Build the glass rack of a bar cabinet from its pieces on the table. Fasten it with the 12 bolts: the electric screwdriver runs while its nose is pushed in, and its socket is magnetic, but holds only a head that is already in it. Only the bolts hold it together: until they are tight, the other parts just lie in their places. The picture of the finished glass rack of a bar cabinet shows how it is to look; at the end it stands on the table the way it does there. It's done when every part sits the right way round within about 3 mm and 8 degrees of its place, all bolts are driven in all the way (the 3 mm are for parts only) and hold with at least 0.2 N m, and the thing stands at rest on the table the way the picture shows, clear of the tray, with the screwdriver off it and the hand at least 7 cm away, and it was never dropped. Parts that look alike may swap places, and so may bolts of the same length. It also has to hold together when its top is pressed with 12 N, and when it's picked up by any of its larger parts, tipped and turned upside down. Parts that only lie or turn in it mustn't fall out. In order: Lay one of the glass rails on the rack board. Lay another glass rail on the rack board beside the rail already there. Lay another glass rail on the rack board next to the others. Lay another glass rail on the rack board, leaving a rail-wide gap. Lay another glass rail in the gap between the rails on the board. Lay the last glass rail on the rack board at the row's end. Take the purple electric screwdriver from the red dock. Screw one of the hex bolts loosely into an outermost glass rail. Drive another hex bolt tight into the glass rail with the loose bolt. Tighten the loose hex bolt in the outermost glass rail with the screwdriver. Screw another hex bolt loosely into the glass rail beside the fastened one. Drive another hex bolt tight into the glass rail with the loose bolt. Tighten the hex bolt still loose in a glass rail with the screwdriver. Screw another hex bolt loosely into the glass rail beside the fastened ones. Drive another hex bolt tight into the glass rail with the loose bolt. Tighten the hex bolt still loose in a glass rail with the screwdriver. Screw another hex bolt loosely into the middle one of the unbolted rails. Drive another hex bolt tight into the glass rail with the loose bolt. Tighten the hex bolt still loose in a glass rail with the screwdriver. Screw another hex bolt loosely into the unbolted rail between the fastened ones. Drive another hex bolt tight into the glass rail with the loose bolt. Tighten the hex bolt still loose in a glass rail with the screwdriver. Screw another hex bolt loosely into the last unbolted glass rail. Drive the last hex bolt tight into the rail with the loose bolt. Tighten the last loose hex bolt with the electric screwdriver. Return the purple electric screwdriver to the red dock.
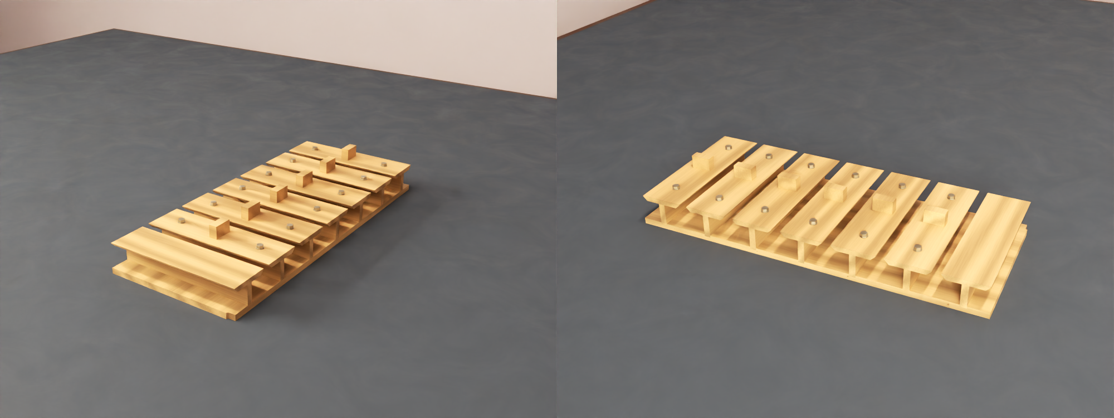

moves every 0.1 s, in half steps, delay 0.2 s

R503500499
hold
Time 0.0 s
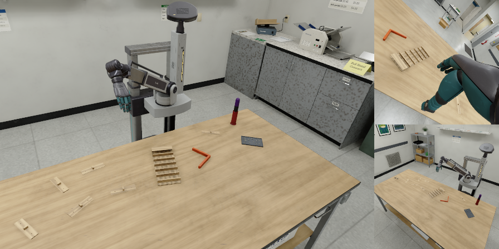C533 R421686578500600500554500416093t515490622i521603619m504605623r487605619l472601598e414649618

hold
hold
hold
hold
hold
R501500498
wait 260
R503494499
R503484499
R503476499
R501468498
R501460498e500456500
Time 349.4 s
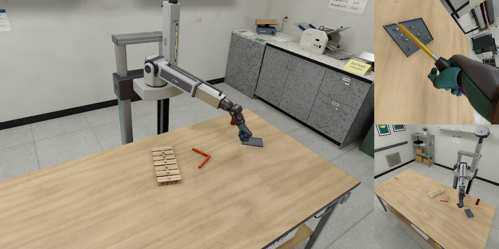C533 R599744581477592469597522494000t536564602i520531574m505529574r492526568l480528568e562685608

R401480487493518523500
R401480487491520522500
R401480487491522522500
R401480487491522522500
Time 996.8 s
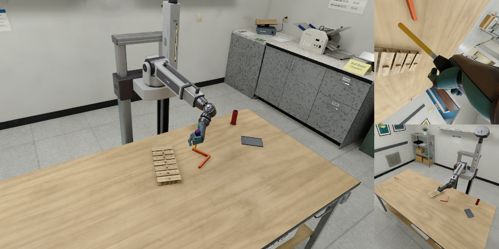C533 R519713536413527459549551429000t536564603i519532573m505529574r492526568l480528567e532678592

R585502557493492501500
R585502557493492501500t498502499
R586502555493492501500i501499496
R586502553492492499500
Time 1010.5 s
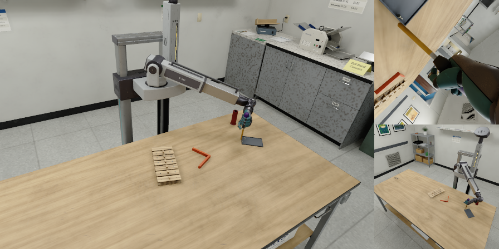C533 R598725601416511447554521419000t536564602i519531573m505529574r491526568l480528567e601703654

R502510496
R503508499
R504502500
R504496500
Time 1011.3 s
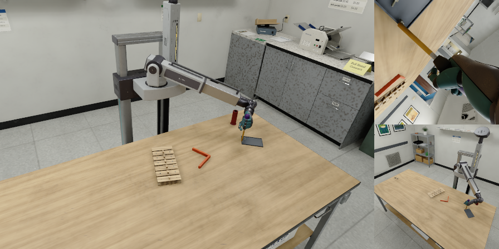C533 R599726601416511447554521419000t536564602i519531573m505529574r491526568l480528567e603703653

R498496499
hold
hold
hold
hold
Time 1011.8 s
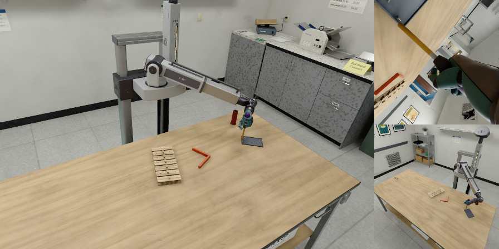C533 R599724601416511447554521419000t536564602i519532573m505529574r492526568l480528567e602702653

Rr500501497
Ri501499496
hold
hold
hold
Rr500500496
hold
hold
hold
hold
hold
Rr500499496
hold
hold
hold
hold
Rl501501486
hold
hold
Rl502501486
hold
hold
hold
Rr500500496
hold
hold
hold
hold
hold
hold
hold
Rl502501486
hold
Ri500499496
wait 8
R501498498500500496500i501499497
R504492502504500486500r499501496
R506488507506500474500
R510490513510500461500
R511496515512500451500
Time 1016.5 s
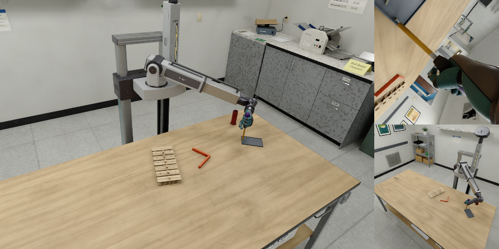C533 R600724602417517447556518419000t536564602i519531574m505529574r491526568l480528567e602698654

R511496515513502447500
R513498516515504448500i501499496r500500496
R514498514516508446500
R512498514518510447500
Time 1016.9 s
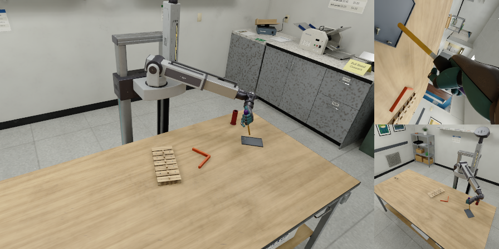C533 R603724606429550451559504419000t536564602i519531574m505529574r491526568l480528567e596688655

R510500513519512449500
R510498513519514449500
R510500513519516449500
R510500513521518450500r501499496
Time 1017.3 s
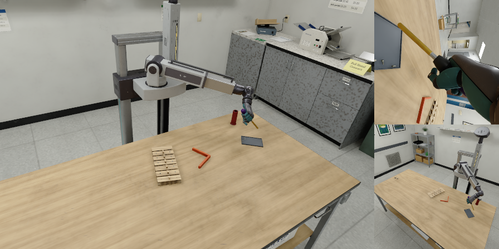C533 R607725610451579464551493414000t536564602i519531574m505529574r491526568l480528567e589680654

R510500513522520453500
R508502512523520455500
R508504512523522455500
R508504512525524456500
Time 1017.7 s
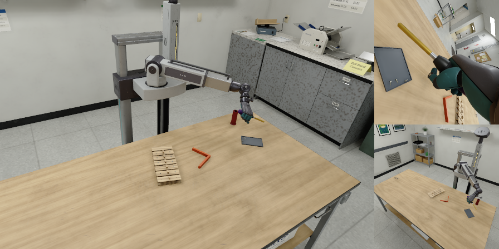C533 R610727614480596483535491407000t536564602i519531574m505529574r492526568l480528567e582676651

R508504512527526457500
R510504513526526459500r500500496
R509504515527526461500
R509506515529528462500
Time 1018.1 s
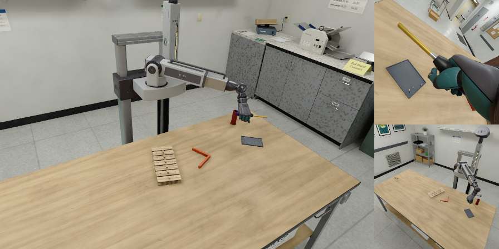C533 R614728618511599503515501401000t536564602i519531574m505529574r492526568l480528567e575675649

R508506512531530463500i501500496r499500496
R508506512530530465500
R510508513531530467500
R509508515533530468500
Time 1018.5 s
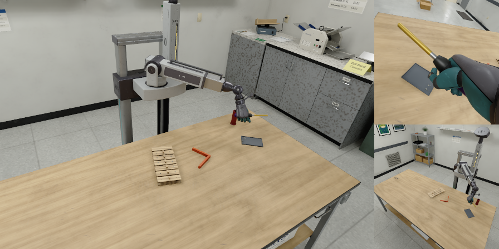C533 R617730622541589518496521402000t536564602i519531574m505529574r492526568l480528567e570677647

R509508515532530470500
R509508515532530470500
R511508515533532473500i500499496
R511508515535532473500r500500496
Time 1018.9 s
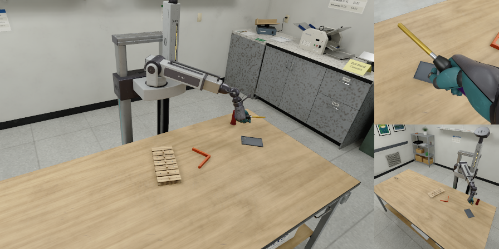C533 R621731626566571524482547414000t536564602i519532574m505529574r491526568l480528567e565681646

R510508517537530474500
R510508517536530476500
R510510517537532479500
R512510518539532479500
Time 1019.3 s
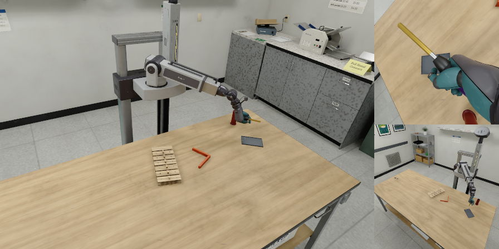C533 R624732630585548522475572435000t536564602i519531573m505529574r491526568l480528567e563685647

R512508518539530479500
R512508518539530479500i501499496r501500496
R512510518539532479500
R513510521540530482500
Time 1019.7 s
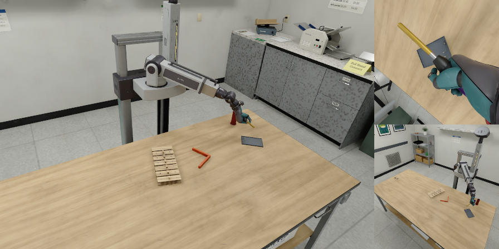C533 R627734634595528510477591466000t536564602i519531573m505529574r491526568l480528567e562690649

R513514521539530484500
R513520521539530484500
R514528519539528484500
R511538515533522488500r500500496
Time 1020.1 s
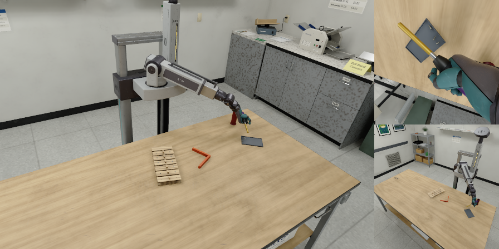C533 R631737639599513492487599500000t536564602i519531573m505529574r492526568l480528567e562696652

R505538509520512493500
R501534503r499500496
R501518498502500501500
hold
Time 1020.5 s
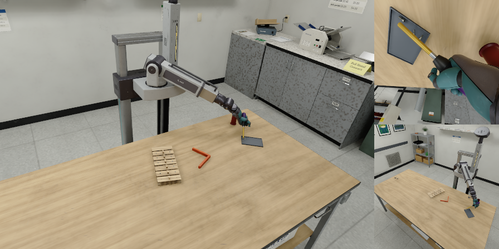C533 R633744641598508480497598521000t536564602i519531573m505529574r492526568l480528567e563704654

hold
hold
hold
hold
R499500497501500503500
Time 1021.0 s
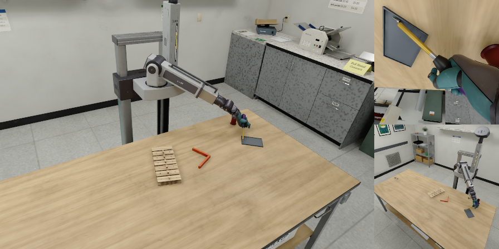C533 R633746641598508480497598522000t536564602i519531573m505529574r491526568l480528567e563705653

hold
R499498497499500502500
hold
hold
Rr500500497
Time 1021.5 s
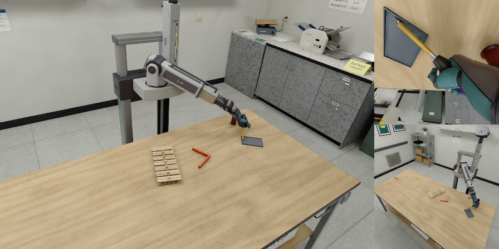C533 R633746641598508480496598521000t536564602i519531574m505529574r492526568l480528567e563705653

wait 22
Rr501500496
hold
hold
Rr500500496
hold
hold
Ri501499496
Rl502501487
Rr499500496
hold
hold
hold
hold
hold
hold
hold
hold
Rr500500496
hold
hold
hold
hold
hold
R499500497
R499502497501502498500
R499504497l501501487
R500504496499502497500
R500506496
R500508496501500498500
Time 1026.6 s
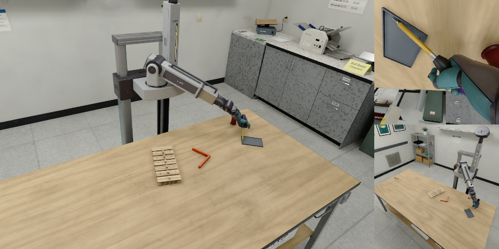C533 R633747641598507479498598522000t536564602i519531574m505529574r492526568l480528567e563706654

R499506493l502501487
R499504493
R497502492l502501486
R498500490t498502499
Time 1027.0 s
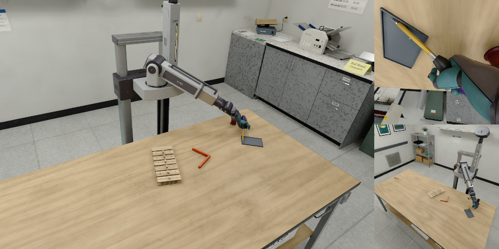C533 R633748640598505479499598521000t536564602i519531574m505529574r492526568l480528567e563708653

R498498488
R497498486t497503499
R497500486
R499500487t497503499
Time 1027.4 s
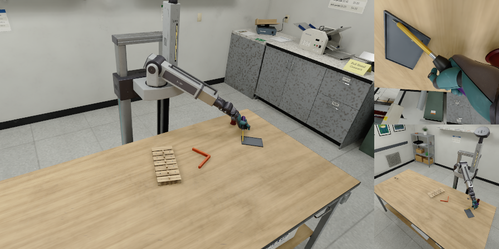C533 R633748638598505479499598521000t536564602i519531574m505529574r492526568l480528567e563708652

R498498488
Rt497504498i501500496r501500496
hold
hold
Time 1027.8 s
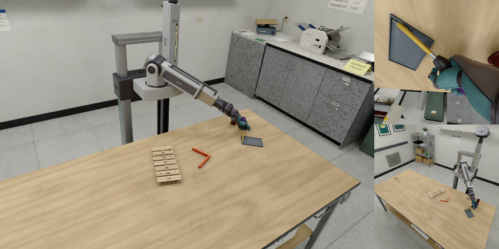C533 R632748636598505479499598521000t535564602i519531574m505529574r492526568l480528567e562708650

Rl502501486
hold
Ri501499496r500500496
Rt497504498
Rr499499496
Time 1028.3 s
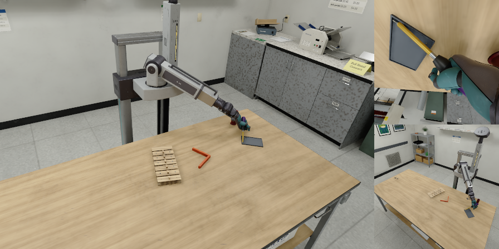C533 R632748636598505479499598521000t535565602i519532574m505529574r492526568l480528567e562708650

hold
hold
hold
Ri501498496
hold
Rr500500496
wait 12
Ri502498495
Rt497504497
hold
hold
Rr500501497
hold
hold
R500500496t498503499
hold
R500500496r500500496
